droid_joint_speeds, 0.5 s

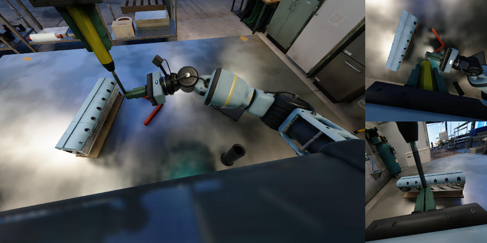R joints 94 21 -72 89 -56 31 -62, 533 120 897, 1 99 -17, 100 -1 0, 1. L joints 147 26 -90 83 111 -103 59, 536 133 1064, 0 -1 -100, 0 -100 1, 30. Torso joints 327. Base. Camera 207 -11 1212, 51 -9 -85, -17 -99 0

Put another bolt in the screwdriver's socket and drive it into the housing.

[-0.01, 0.00, 0.01, 0.00, 0.01, 0.01, -0.02, 0.82, 0.00, 0.00, 0.00, 0.00, 0.00, 0.00, 0.00, 1.00, 0.000, 0.000, 0.000, 0.000]
